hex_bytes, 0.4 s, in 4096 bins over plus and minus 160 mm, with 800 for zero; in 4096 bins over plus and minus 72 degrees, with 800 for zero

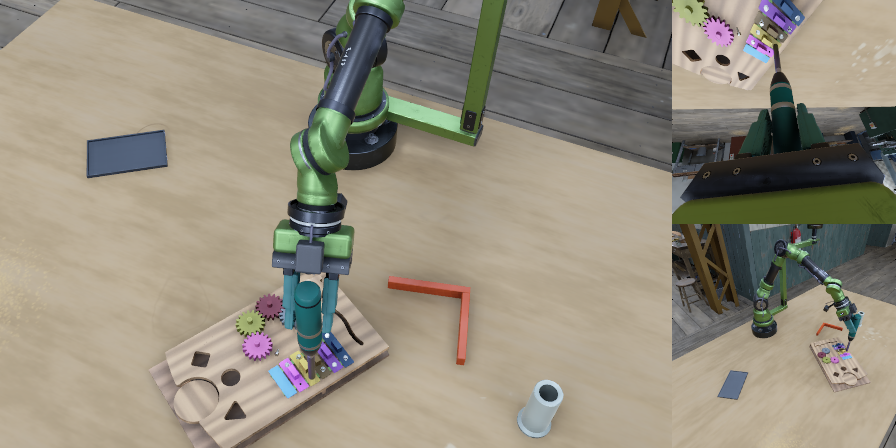R -34 799 491, -7 83 -55, 99 0 -13, 37. Camera 993, 0 78 63, 100 0 0

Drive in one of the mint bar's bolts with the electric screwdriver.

83F802837800800800FFC
